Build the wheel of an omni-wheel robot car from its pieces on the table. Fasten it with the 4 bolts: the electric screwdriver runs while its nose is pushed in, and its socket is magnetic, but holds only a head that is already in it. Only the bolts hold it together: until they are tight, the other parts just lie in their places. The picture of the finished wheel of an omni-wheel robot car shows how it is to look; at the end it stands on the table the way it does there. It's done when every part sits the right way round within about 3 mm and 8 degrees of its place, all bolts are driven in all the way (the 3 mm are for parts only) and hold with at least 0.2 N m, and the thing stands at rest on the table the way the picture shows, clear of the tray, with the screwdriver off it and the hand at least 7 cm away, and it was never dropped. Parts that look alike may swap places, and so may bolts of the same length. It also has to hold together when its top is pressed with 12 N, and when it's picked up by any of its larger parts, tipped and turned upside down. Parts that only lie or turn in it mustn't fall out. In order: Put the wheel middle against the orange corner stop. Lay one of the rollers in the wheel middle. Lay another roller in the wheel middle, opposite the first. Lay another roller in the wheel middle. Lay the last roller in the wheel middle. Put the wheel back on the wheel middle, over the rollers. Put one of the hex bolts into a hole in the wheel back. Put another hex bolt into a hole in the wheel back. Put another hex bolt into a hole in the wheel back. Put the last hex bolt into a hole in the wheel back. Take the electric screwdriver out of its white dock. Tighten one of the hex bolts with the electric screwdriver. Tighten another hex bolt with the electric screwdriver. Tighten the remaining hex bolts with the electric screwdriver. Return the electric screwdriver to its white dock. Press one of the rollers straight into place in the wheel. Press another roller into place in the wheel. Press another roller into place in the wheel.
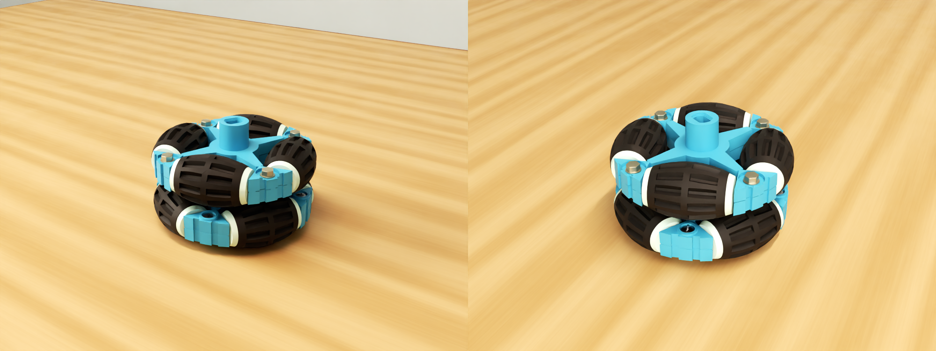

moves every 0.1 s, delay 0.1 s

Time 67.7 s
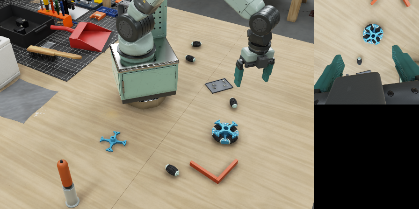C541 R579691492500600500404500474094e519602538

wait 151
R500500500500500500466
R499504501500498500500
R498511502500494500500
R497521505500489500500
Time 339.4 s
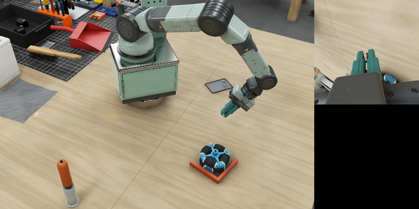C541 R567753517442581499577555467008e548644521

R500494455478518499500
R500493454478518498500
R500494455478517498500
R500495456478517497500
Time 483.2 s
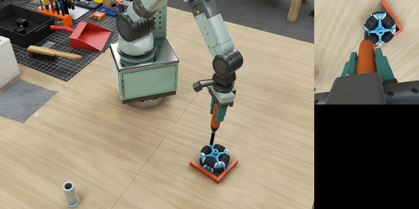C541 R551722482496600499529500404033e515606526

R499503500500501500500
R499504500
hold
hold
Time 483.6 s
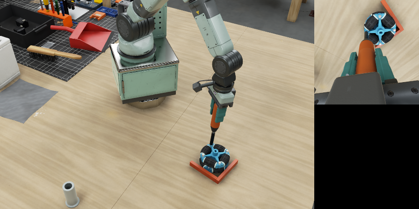C541 R551722482496600499528501404033e515606525

hold
R500504500
hold
hold
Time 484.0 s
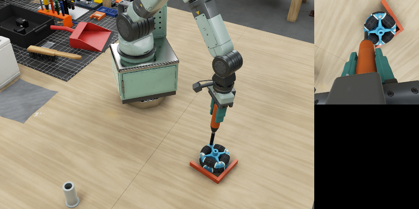C541 R551722482496600499528501404033e515607525

hold
hold
R499504500500501500500
hold
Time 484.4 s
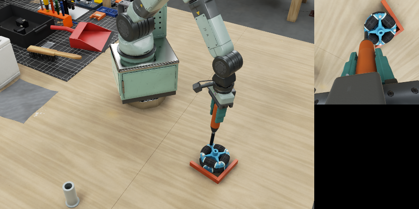C541 R551723482496600499528501404033e515607525

hold
R500503501
hold
hold
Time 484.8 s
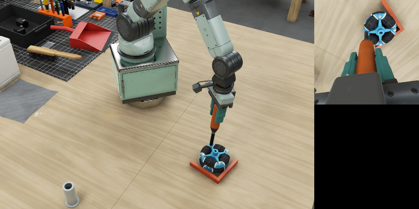C541 R551723482496600499528501404033e515607525

R499504500
hold
R500503500500501500500
R500503501
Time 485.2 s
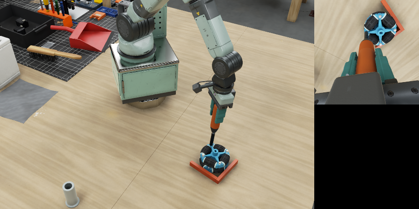C541 R551723482496600499528501404033e515607525

hold
hold
R499504500
hold
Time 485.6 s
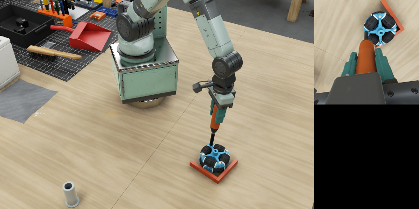C541 R551723482496600499527500404033e516607525

hold
hold
hold
hold
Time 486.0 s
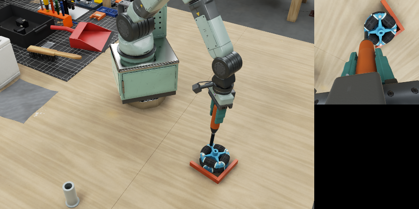C541 R551724482496600499527501404033e515607525

R500504501500501501500
hold
hold
R500499500500500500500
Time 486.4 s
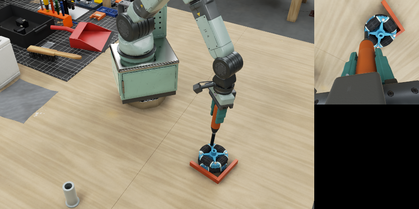C541 R552724482496600500527501404033e516607525

hold
hold
hold
hold
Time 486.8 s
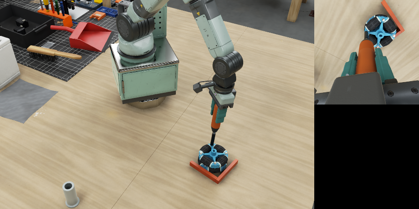C541 R552723482496600500528501404033e515607525

hold
hold
hold
hold
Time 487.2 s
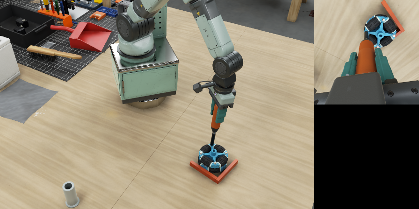C541 R552723482496600500528501404033e515607525

hold
hold
hold
hold
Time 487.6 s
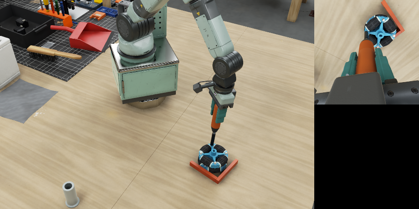C541 R552723482496600500528501404033e515607525

hold
hold
hold
hold
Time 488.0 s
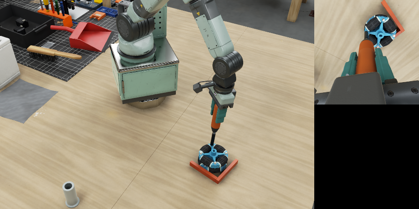C541 R552723482496600500528501404033e515607525

hold
hold
hold
hold
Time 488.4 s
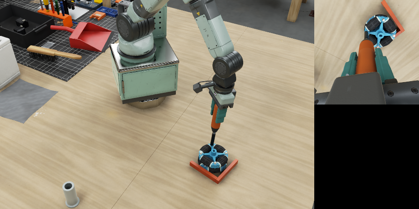C541 R552723482496600500528501404033e515607525

hold
hold
hold
hold
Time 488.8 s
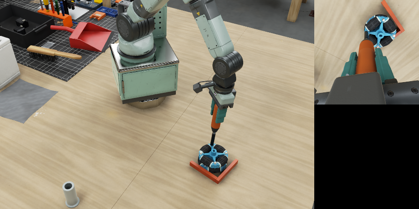C541 R552723482496600500528501404033e515607525

hold
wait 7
R500501500
R498499499500500499500
R497499498502500498500
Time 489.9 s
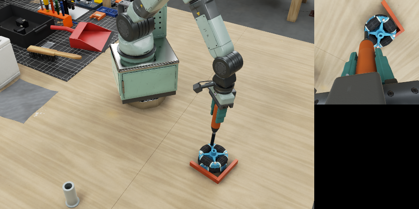C541 R552723482496600500528501404033e515607525

R498499493505501498500
R500499489507501500500
R501500486509500500500
R501501486509500500500
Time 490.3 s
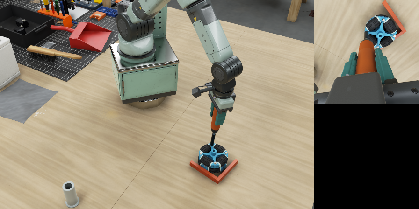C541 R551723479498600507527508404033e513609520

R501502486509500500500
R500503487508500501500
R500504487509500501500
R500505487509500500500
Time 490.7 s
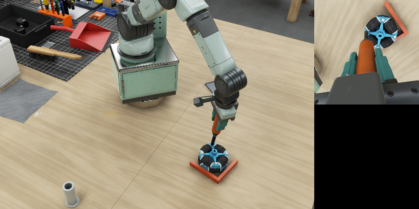C541 R551723473498597524527524407033e513616511

R500506489509500500500
R500506490508500501500
R500505493506500501500
R499502495503500500500
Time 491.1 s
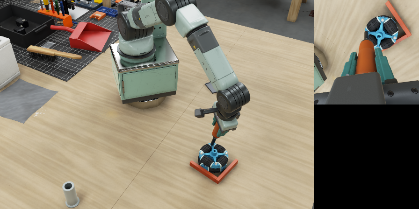C541 R551724468497593537527536411033e513625503

R499497497501500500500
R499491498
R499485499
R499485500501499501500
